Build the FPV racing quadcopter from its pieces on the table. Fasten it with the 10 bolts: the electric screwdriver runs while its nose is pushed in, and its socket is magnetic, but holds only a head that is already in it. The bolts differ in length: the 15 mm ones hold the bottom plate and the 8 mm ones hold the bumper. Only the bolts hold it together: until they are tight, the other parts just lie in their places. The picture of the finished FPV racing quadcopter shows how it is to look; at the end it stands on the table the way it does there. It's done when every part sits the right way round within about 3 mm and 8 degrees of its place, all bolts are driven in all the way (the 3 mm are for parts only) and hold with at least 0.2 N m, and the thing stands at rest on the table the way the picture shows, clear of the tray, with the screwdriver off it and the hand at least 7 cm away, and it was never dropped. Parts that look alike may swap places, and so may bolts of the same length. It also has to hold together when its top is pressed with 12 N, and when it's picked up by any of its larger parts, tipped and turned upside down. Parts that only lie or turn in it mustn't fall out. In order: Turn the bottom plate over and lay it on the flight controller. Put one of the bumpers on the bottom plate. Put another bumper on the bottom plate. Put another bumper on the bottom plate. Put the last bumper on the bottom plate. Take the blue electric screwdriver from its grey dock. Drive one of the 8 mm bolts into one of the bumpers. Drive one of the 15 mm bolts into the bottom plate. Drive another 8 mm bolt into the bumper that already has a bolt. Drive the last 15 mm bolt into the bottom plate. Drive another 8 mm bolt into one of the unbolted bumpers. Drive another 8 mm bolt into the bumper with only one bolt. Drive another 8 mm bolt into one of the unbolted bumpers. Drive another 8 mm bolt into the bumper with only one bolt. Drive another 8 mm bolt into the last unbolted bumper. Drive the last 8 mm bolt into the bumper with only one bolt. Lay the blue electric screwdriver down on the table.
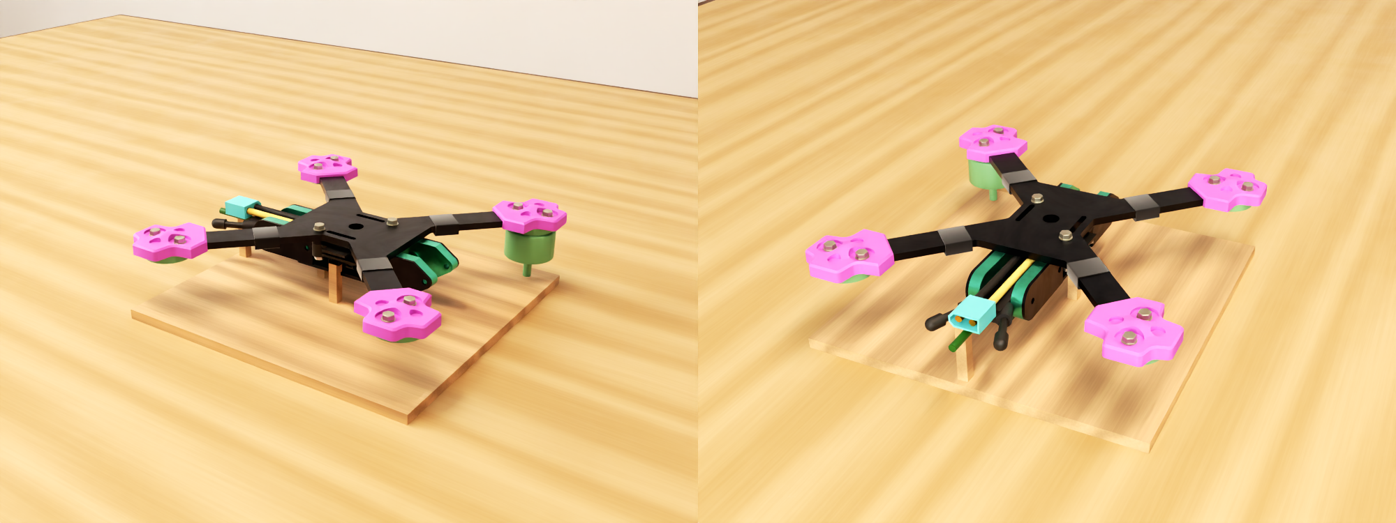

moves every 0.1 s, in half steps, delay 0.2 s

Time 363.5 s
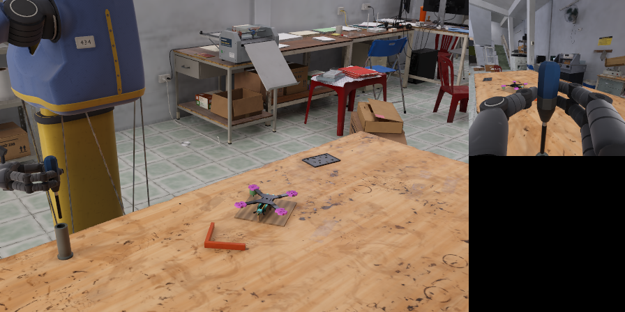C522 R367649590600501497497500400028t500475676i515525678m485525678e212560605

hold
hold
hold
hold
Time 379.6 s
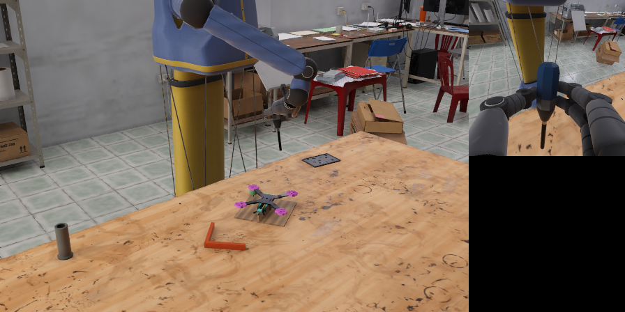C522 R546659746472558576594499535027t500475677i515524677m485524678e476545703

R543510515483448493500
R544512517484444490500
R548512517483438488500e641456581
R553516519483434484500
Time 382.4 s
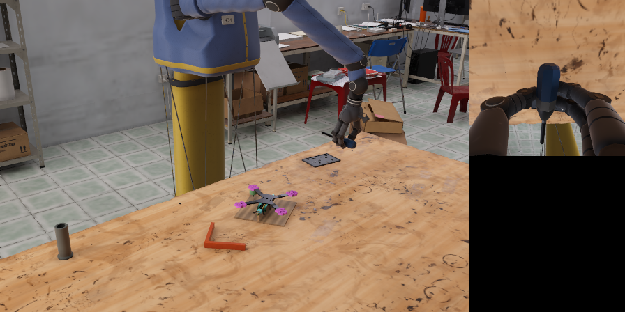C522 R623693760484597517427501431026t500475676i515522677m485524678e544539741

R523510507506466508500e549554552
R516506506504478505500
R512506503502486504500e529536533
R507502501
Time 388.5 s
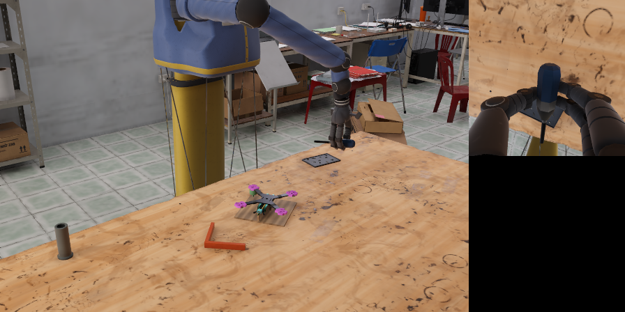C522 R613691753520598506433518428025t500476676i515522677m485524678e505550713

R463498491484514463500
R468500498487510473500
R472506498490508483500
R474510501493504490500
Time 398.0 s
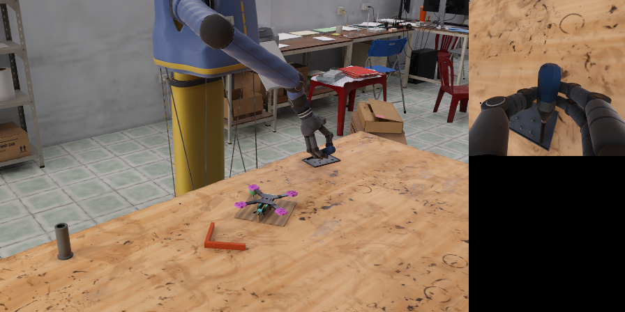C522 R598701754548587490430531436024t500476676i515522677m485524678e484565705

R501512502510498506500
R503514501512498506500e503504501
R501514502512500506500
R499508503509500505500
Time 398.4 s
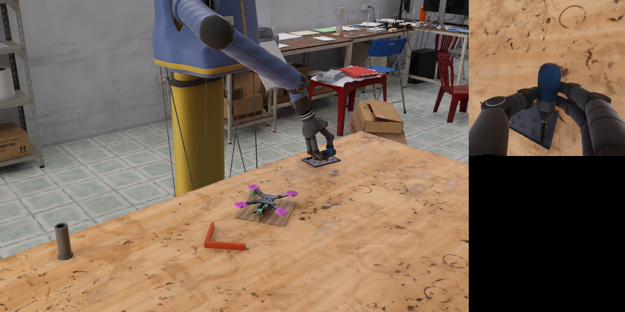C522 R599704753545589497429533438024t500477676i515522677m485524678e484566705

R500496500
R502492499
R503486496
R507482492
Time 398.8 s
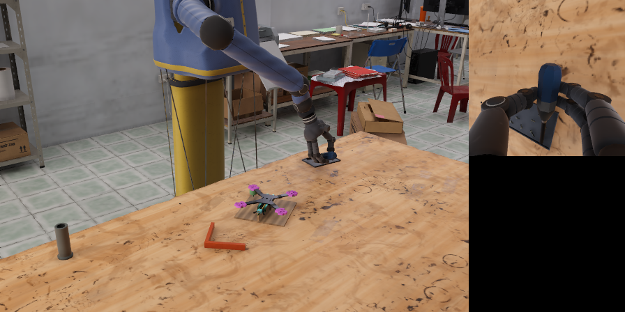C522 R599705752543590500428535439024t500477676i515523677m485524678e484566705

R512480488
R516484488
R522488490
R522490494
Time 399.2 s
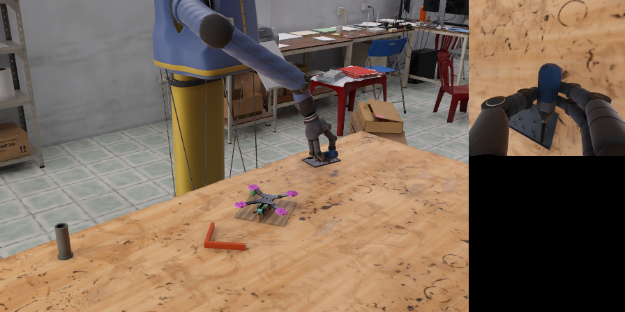C522 R602702750543590500428535439024t500477676i515523677m485524678e484564705

R514492498
hold
hold
hold
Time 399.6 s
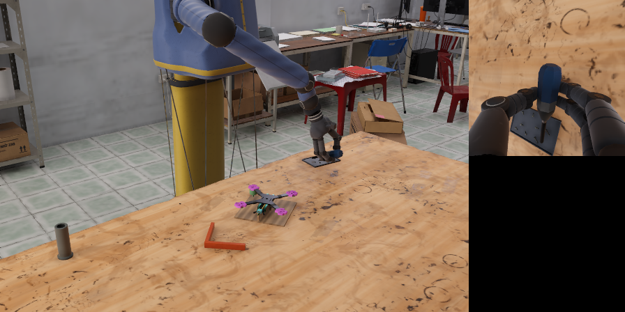C522 R605702748543590500428534439024t500477676i515523677m485524678e486564705

hold
hold
hold
hold
hold
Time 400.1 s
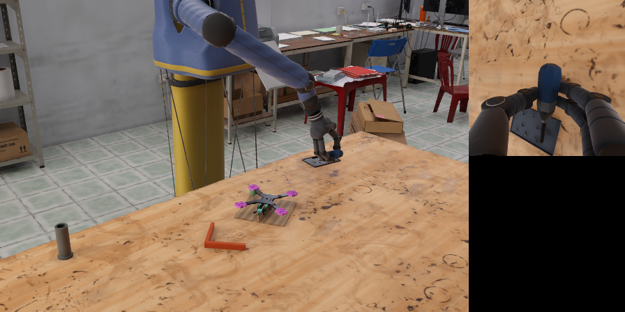C522 R605702748543590500428535439024t500477676i515523677m485524678e486564705

hold
hold
hold
hold
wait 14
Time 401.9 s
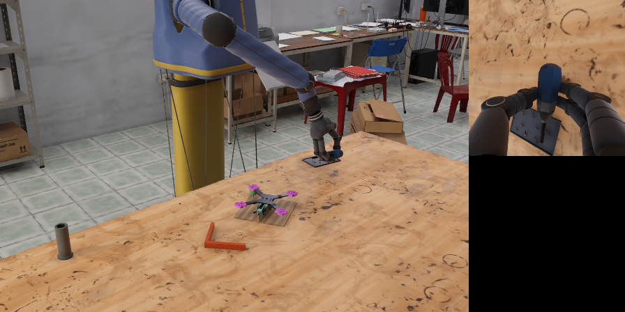C522 R605702748543590500428535439024t500477676i515523677m485524678e486564705

hold
hold
hold
hold
Rm500479492
hold
hold
Rt500523490
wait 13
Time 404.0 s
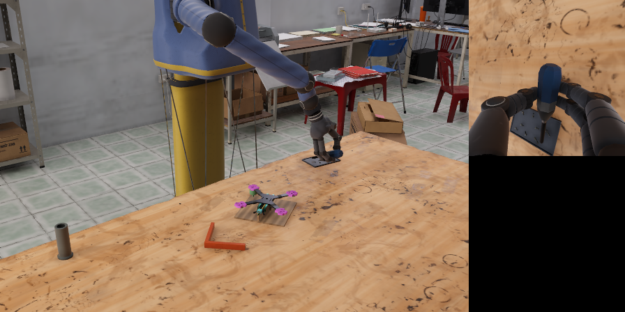C522 R605702748543590500428535439024t500477676i515523677m485524678e486564705

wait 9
Ri500488497
hold
hold
Ri500488496
hold
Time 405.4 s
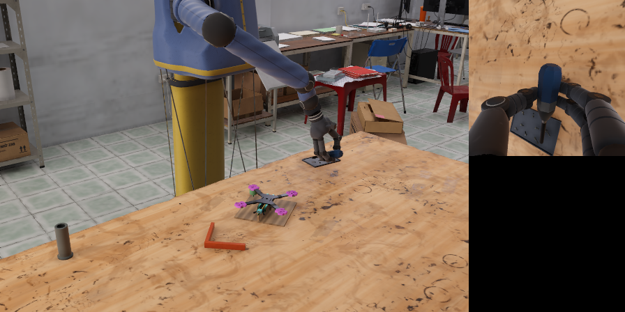C522 R605702748543590500428535439024t500477676i515523677m485524678e486564705

hold
hold
hold
hold
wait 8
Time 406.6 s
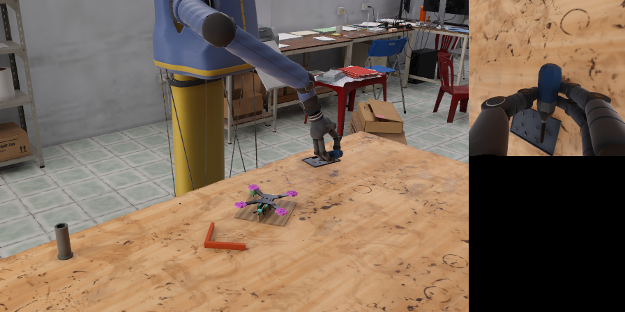C522 R605702748543590500428535439024t500477676i515522677m485524678e486564705

hold
hold
hold
hold
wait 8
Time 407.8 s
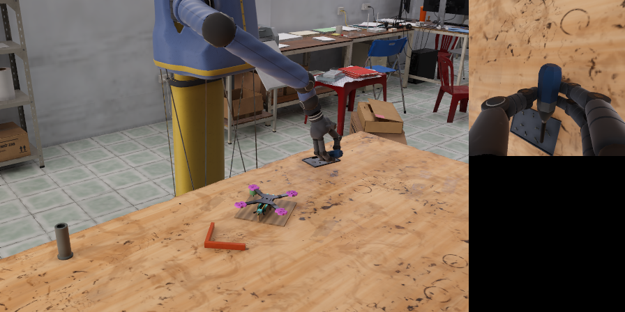C522 R605702748543590500428535439024t500477676i515522677m485524678e486564705

hold
hold
hold
hold
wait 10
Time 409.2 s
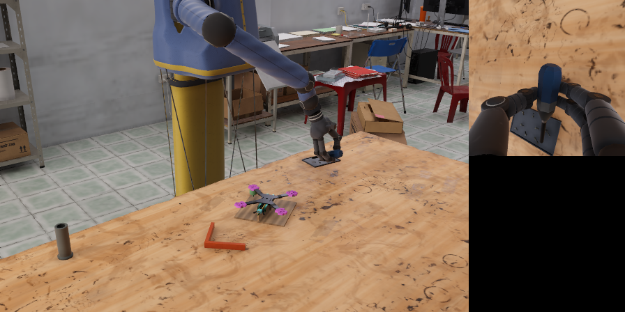C522 R605702748543590500428535439024t500477676i515522677m485524678e486564705

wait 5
Ri500488496
hold
hold
hold
hold
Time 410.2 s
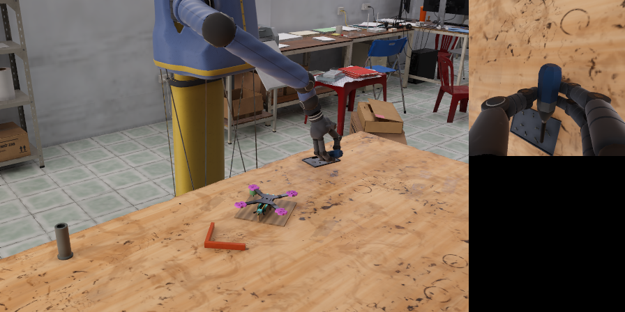C522 R605702748543590500428535439024t500477676i515522677m485524678e486564705

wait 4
R500488500
R499480498
R492478493501500502500
R486484485500500504500
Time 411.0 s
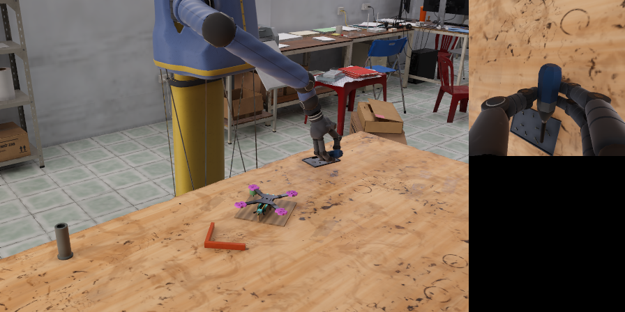C522 R605700748543590500428535439024t500477676i515522677m485524678e485563705

R482494477502500513500
R481502474506500522500
R476508469508498530500
R472510465507498532500
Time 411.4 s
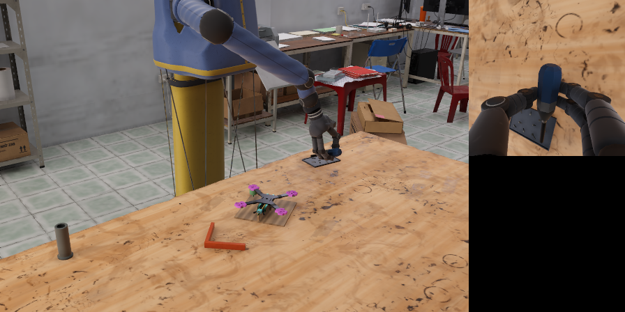C522 R601699744538592501427531440024t500477676i515522677m485524678e486560705

R468512462506498535500
R467514463507500537500
R470516466507500537500
R476518469507498532500e569504529
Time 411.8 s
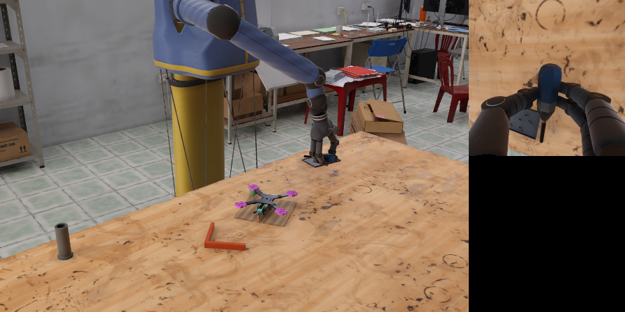C522 R595703736516598507422517440024t500477676i515522677m485524678e494557708

R484520477505498529500
R489518486504500522500
R493524495502500514500
R496522497
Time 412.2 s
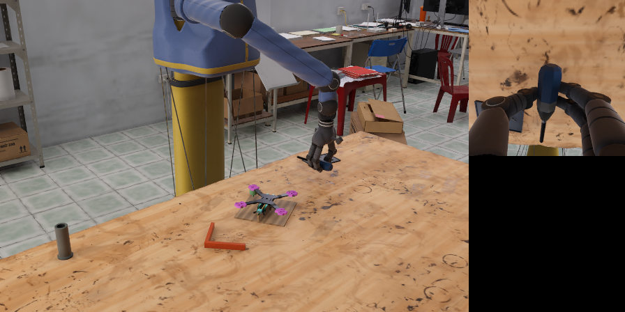C522 R590707730495599512420503440024t500477676i515522677m485524677e506558713

R497520499
R500516500e503530501
R501506502497500499500
R499500503
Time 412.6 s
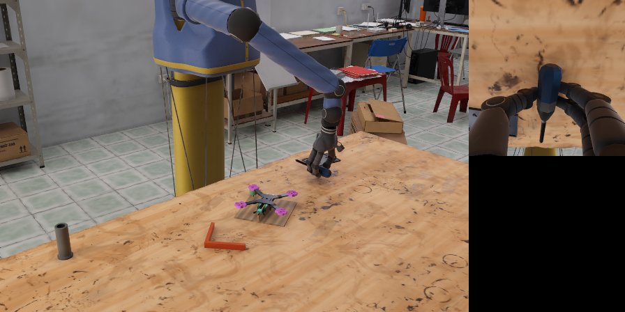C522 R589713729491599513420501440023t500477676i515522677m485524677e508562714

hold
hold
hold
R501498502
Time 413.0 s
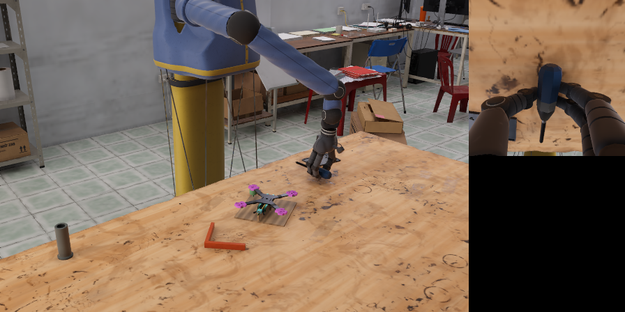C522 R589714729491599512420500440023t500477676i515522677m485524677e508563714

R501500502
R499502503
R499504503
R500504504
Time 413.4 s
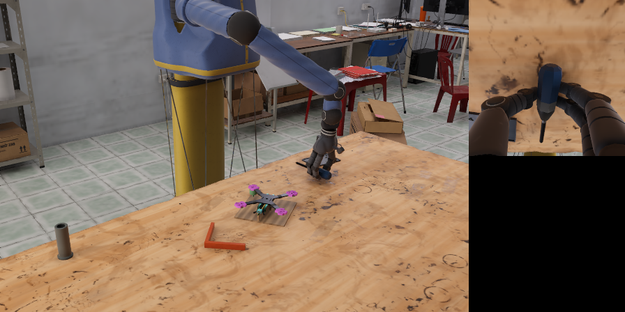C522 R589714729491599513420500440023t500477676i515522677m485524677e508564714

R500502504
R499502503
R499502503
R499494503
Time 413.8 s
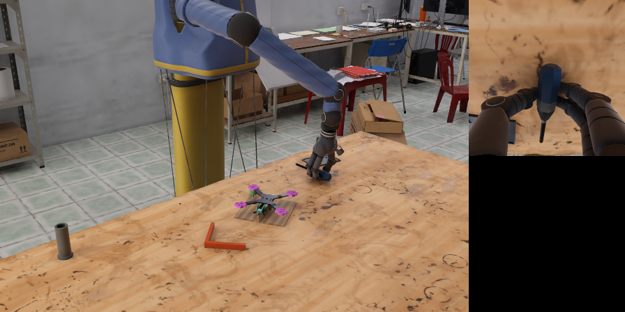C522 R589716729491599512420500440023t500477676i515522677m485524677e508565714

hold
hold
hold
hold
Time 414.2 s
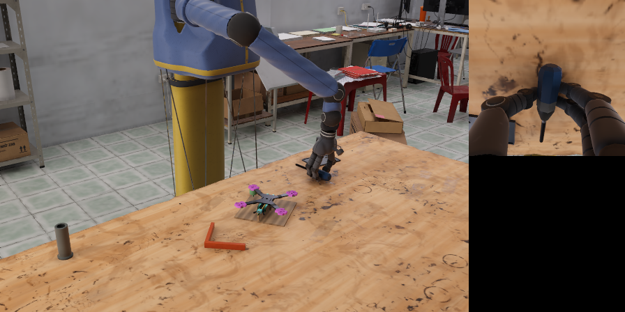C522 R589716729491599512420500440023t500477676i515522677m485524677e508565714

hold
R502498504t500518492i500491497m500483494
Rt500507497i500496499m500494498
Rt500499500i500501500m500501500
R499496503t500498500i500502500m500502500
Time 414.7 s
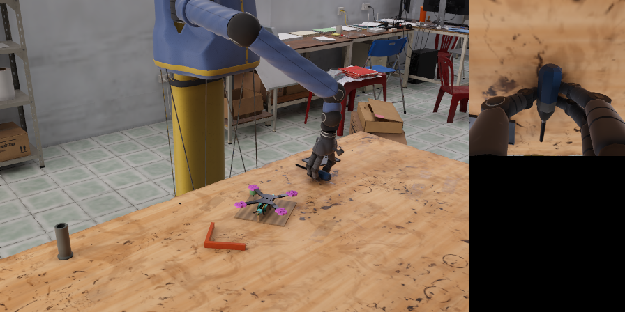C522 R589716729491599512420500440025t500476676i515522677m485525678e508565714

Rt500498500i500503500m500502500
hold
Rt500499500i500504501m500502500
Rt500499499
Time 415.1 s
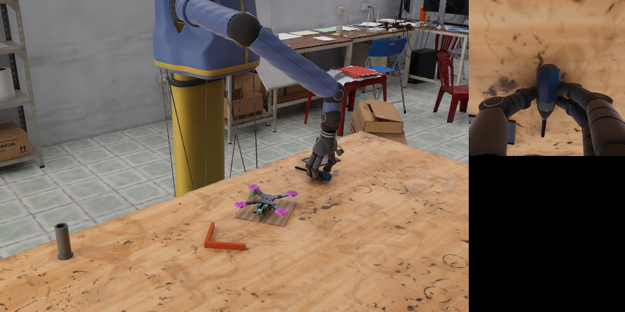C522 R589716730491599512420500440031t500472677i515524677m485527678e508565714

Rt500497499i500505500m500503499
Rt500495500i500508501m500503500
Ri500508501
Ri500503501
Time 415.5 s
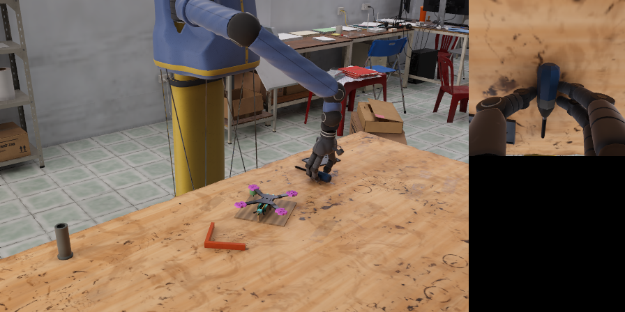C522 R589716729491599513420500440038t500469676i515530677m485530677e508565714

Rt500496500i500506500m500504500
Rt500496500i500507501m500504500
Ri500507501
hold
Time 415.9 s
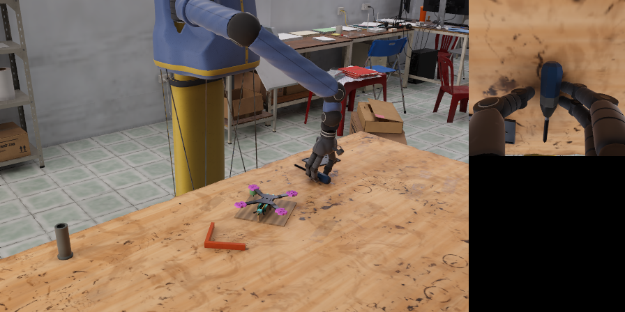C522 R589716730491599512420500440048t500464676i515535678m485534678e508565714

Ri500505501
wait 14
Ri500503501
hold
hold
hold
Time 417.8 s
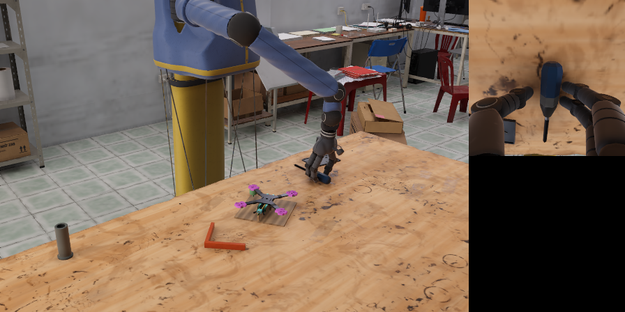C522 R589716729491599512420500440050t500463676i515536678m485535678e508565714

hold
hold
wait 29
R499498503499500498500i500501501
R496498502493502495500t500504500i500497500m500497500
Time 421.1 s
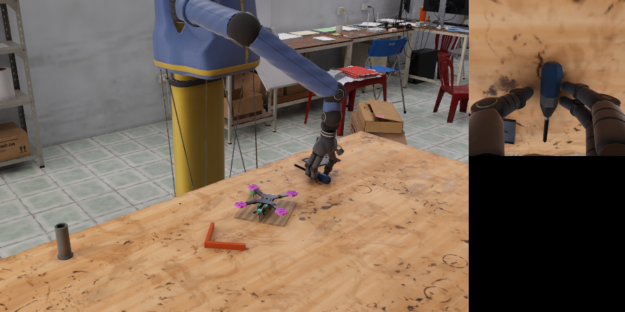C522 R589716730491599512420500440050t500463676i515536678m485535678e508565714

R494500501486502489500t500509498i500493499m500493499
R491500500485502487500t500513497i500490498m500490498
R494498501487502491500t500498500i500500501m500501500
R496498502t500493502i500503501
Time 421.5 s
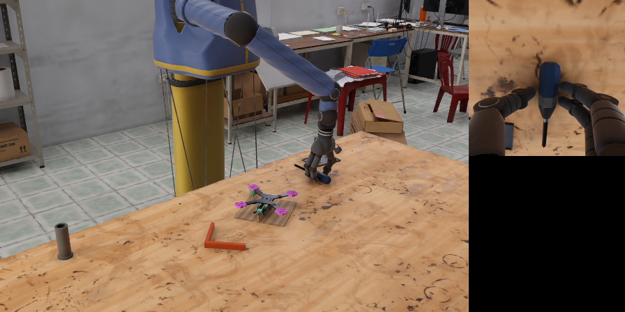C522 R588716729498600503419500441033t500472675i515529677m485528677e504564712

Rt500492502
Rt500497501i500502500
Rt500505500i500495500m500496501
R499496503499500498500t500505500
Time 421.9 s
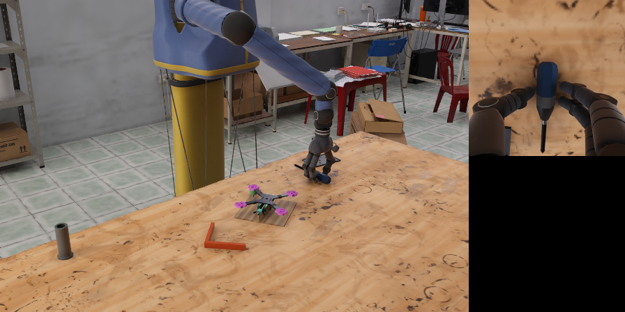C522 R587716729499600501419500441045t500465677i515532678m485533678e503564712

Rt500505500i500495500m500495500
Rt500505500i500495500m500494500
Rt500505500i500495500m500494500
Rt500500499i500495500m500495500
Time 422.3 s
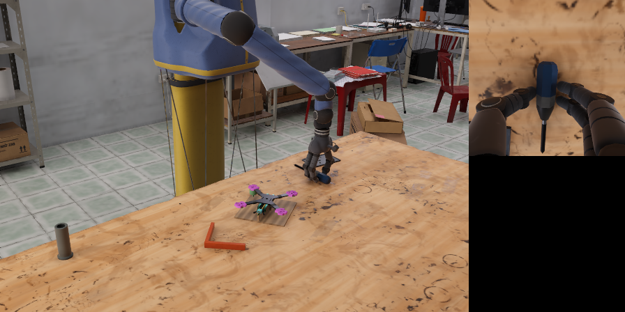C522 R587716729499600501419500441034t500471677i515527678m485527678e503563712

Rt500502499i500498499m500498499
Rt500512496i500492497m500492497
R502498504t500522493i500486495m500486495
Rt500526490i500482493m500482493
Ri500482494
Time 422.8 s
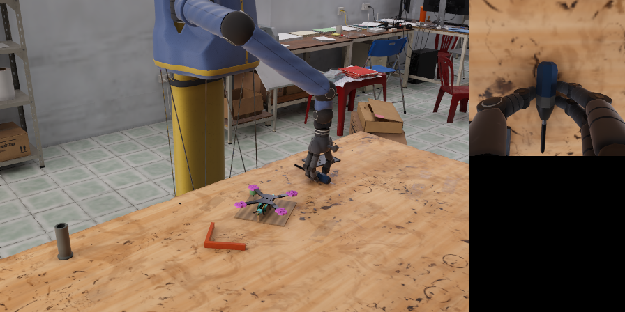C522 R587716729499600501419500441029t500472676i515524678m485524678e503563712

Rm500481494
Rt500523491
hold
Rm500481493
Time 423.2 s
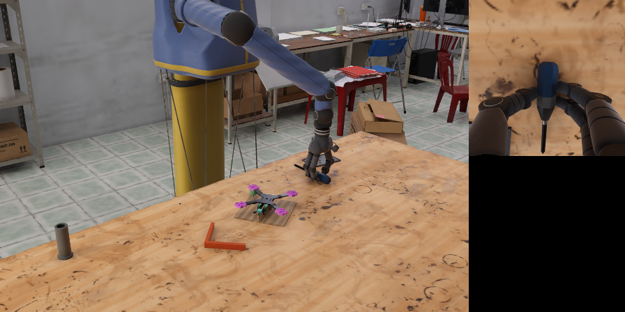C522 R587716729499600501419500441028t500474676i515524678m485524678e503564712

hold
hold
hold
hold
Ri500481493
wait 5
